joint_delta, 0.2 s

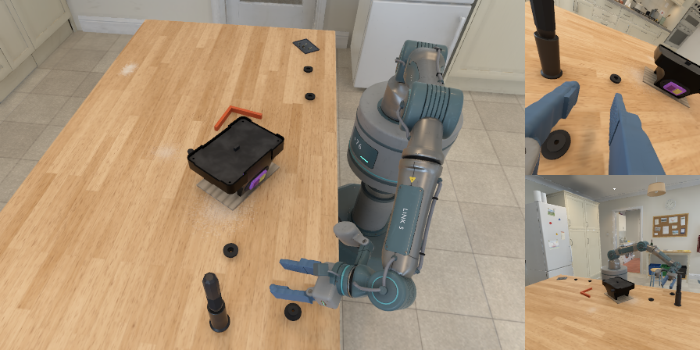R joints -49 68 57 -62 82 -61, 641 373 85, 55 -70 -46, -74 -66 11, 52. Torso joints 106. Base. Camera 847 727 858, -26 -62 -74, -92 38 0

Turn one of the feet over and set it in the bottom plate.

R469543474435496553500
